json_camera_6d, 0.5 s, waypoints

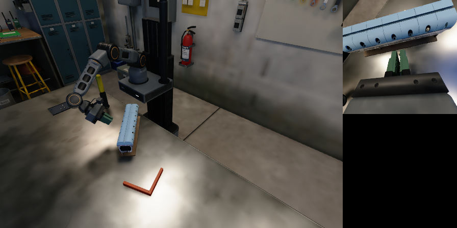R -329 34 922, 77 52 37, -2 60 -80, 6. Base. Camera 1476, 2 -79 -62
{"arm": {"position": [-0.329, 0.034, 0.922], "rotation": [0.641, -0.609, -0.468, -0.015, 0.599, -0.801], "gripper": 0.006}, "base": [0.000, 0.000, 0.000]}

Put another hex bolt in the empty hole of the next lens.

{"arm": {"position": [-0.278, 0.059, 0.899], "rotation": [0.510, -0.710, -0.485, 0.057, 0.591, -0.805], "gripper": 0.000}, "base": [0.000, 0.000, -0.001]}
